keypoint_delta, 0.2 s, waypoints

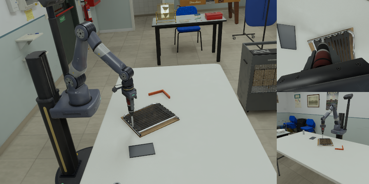R -128 804 1295, -1 100 0, -50 0 86, 37. Base. Camera 986, -5 48 88, 100 10 0

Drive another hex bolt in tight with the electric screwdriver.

R500503500480501532518501469 B500500500
